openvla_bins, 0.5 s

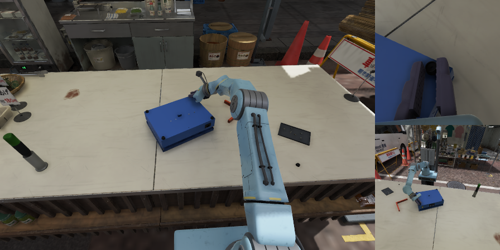R 27 -174 996, -76 9 64, 44 -65 62, 16. Base. Camera 704, 0 -70 -72

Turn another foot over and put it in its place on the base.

131 127 134 128 128 128 39 128 128 128
